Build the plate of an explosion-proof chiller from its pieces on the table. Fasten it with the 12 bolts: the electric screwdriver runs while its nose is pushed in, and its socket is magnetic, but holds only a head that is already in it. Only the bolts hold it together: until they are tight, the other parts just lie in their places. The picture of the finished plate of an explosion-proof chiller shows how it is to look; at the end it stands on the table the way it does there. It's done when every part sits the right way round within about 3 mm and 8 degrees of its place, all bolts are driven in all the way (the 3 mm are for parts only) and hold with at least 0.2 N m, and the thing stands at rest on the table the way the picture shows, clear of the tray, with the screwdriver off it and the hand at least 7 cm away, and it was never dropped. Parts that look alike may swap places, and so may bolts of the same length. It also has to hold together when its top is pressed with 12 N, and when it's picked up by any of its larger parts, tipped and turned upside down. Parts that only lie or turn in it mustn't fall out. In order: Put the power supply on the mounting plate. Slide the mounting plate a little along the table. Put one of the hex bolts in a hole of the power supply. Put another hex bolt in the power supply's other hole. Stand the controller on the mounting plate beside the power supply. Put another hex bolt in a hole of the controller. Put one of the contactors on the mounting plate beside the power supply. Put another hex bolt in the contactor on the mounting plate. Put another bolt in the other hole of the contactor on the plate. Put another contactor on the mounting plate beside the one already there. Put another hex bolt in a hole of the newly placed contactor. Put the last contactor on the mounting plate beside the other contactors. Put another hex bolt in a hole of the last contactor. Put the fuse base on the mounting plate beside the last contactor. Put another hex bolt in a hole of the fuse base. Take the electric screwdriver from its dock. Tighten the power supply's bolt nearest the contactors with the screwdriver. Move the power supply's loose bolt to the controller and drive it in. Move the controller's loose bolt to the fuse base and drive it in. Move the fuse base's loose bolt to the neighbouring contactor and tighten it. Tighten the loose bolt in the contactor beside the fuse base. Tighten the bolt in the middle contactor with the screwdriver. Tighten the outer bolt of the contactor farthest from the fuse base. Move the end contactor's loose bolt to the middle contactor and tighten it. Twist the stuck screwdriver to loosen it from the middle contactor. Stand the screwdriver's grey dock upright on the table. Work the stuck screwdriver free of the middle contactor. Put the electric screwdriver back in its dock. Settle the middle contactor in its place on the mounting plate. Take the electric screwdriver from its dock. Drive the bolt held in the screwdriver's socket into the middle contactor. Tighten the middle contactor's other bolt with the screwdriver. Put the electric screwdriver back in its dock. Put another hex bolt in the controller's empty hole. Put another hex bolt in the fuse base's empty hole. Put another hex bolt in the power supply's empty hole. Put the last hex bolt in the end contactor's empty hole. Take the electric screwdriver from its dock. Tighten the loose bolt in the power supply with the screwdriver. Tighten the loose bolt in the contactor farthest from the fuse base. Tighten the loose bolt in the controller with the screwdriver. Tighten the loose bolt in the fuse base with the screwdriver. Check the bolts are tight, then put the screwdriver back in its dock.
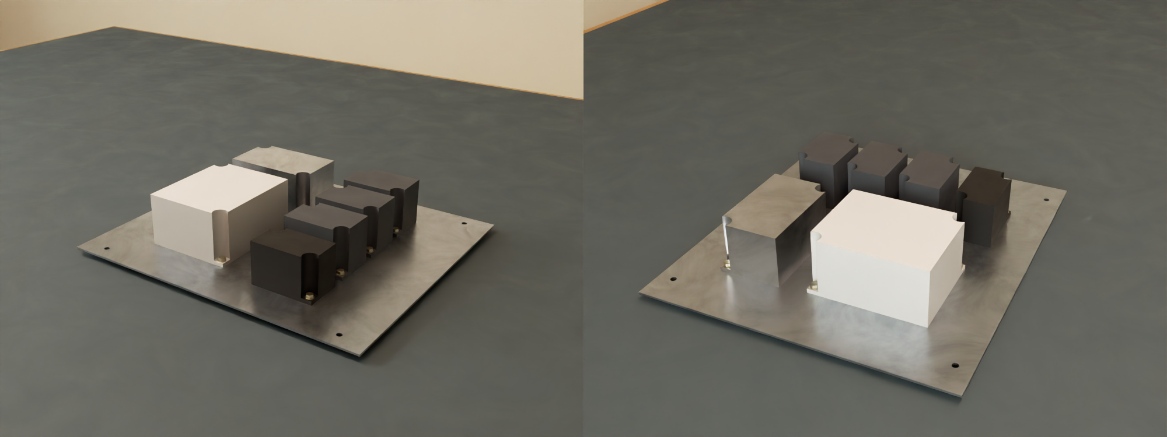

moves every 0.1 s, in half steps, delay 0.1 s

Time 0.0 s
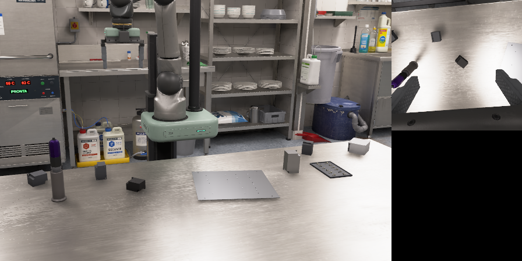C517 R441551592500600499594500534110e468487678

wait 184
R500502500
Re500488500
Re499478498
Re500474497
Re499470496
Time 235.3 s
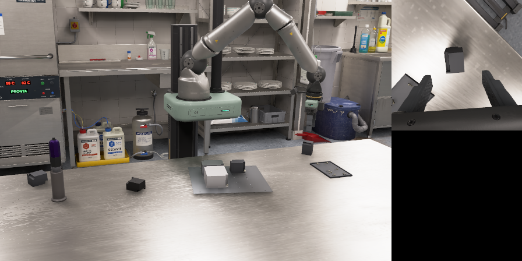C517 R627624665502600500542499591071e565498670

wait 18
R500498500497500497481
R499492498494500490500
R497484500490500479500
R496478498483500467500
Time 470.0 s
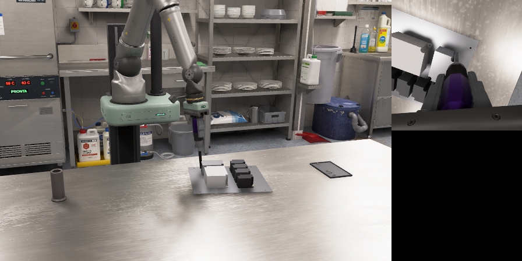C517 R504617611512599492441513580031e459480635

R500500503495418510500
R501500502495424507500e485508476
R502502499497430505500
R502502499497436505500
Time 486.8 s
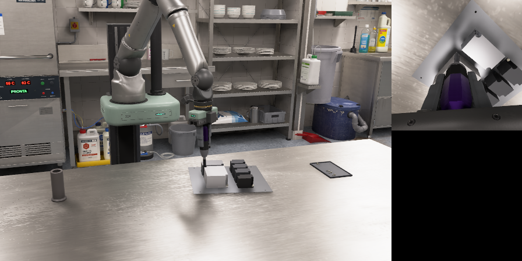C517 R511618590507600495561500579031e468488629

hold
hold
hold
hold
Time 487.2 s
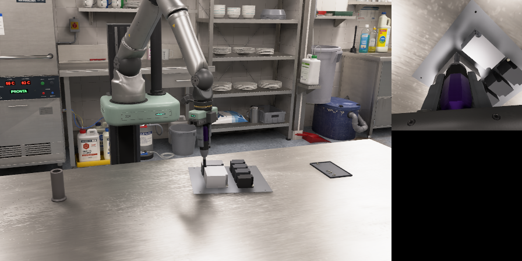C517 R511618590507600495562500579031e468488629

hold
hold
hold
hold
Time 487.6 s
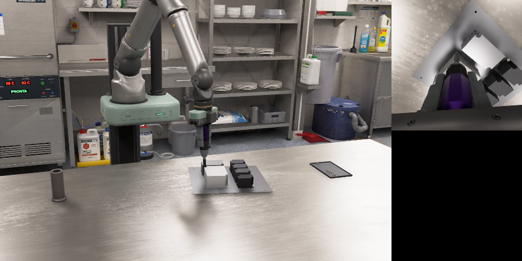C517 R511618590507600495562500579031e468488629

hold
hold
hold
hold
hold
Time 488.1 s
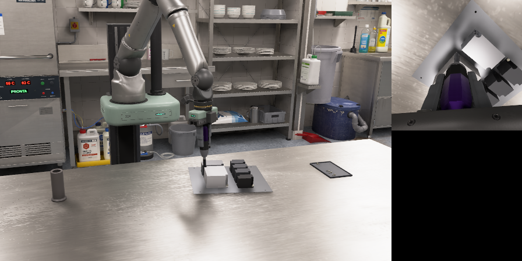C517 R511618590507600495562500579031e468488629

hold
hold
hold
hold
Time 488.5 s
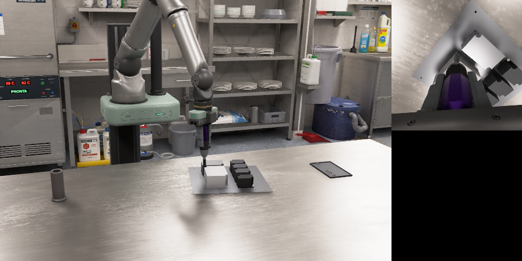C517 R511618590507600495562500579031e468488629

hold
hold
hold
hold
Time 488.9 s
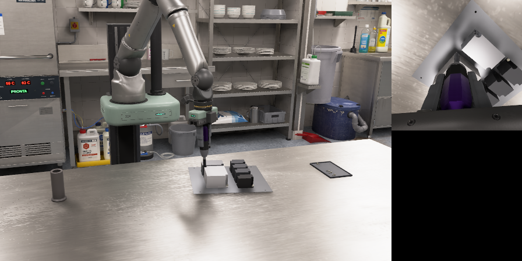C517 R511618590507600495562500579031e468488629

hold
hold
hold
hold
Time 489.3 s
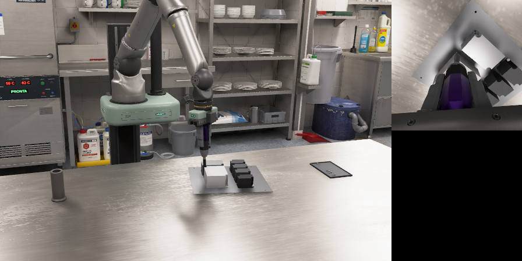C517 R511618590507600495562500579031e468488629

hold
hold
hold
hold
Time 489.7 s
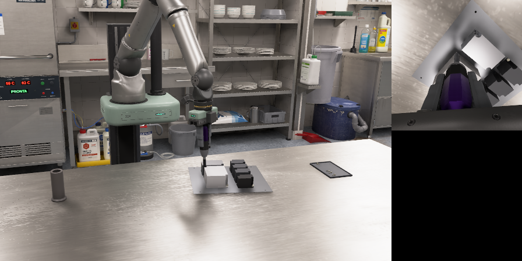C517 R511618590507600495562500579031e468488629

hold
hold
R499502498
R497494500
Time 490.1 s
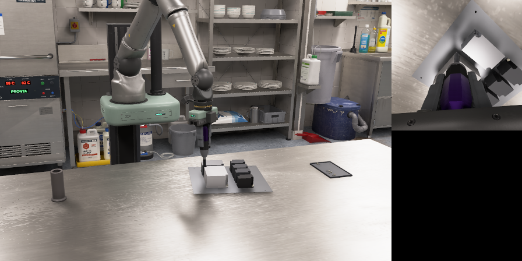C517 R511618590507600495562500579031e468488629

R497480503
R495464504
R495444504
R500440500501500502500
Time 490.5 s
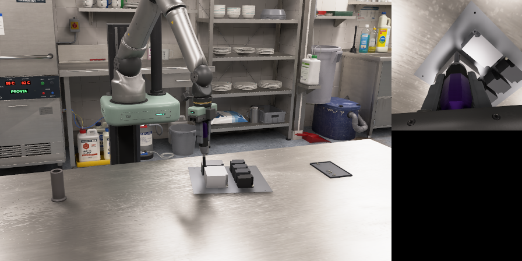C517 R511614590507600495562500579031e466485631

R514452488
R531468471503500503500
R549484453505500506500
R565494440506500508500
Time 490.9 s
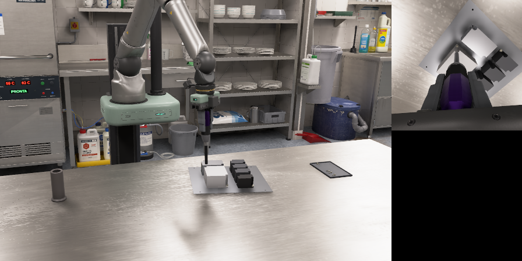C517 R514603587505600496562500579031e464482634

R572500434506500508500
R571500435505500506500
R565500440505500506500
R554500449504500505500
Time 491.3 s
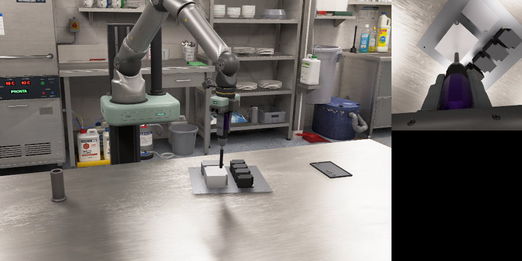C517 R530603571498600502562499579031e476499622

R537498463503500503500
R522496479501500502500
R511498491
R503498497
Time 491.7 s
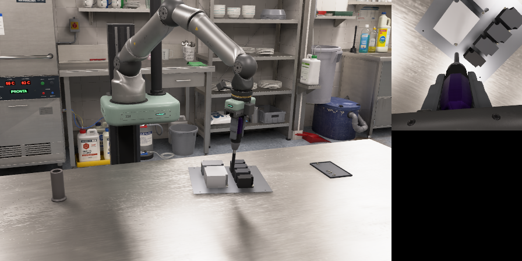C517 R537603565496600505562499578031e480506618

R500498500
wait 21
R498500501
R494508505
R488518508
